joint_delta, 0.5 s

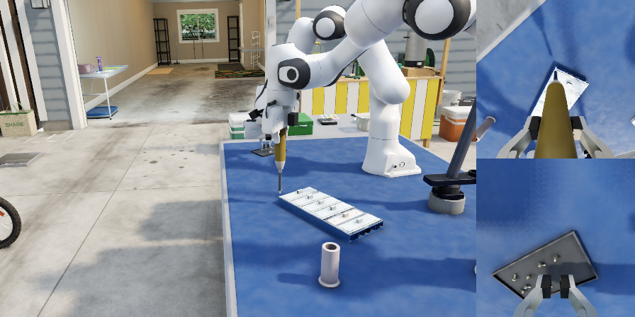R joints -8 29 -21 132 27 23 -141, 493 -637 802, 0 0 -100, 100 -1 0, 10. L joints 24 24 24 103 -12 55 19, 515 -98 992, 0 0 -100, -55 -83 0, 35. Camera 710 1047 1322, -5 -94 -33, -100 6 -3

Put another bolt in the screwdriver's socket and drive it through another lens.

L500499500500501501499490
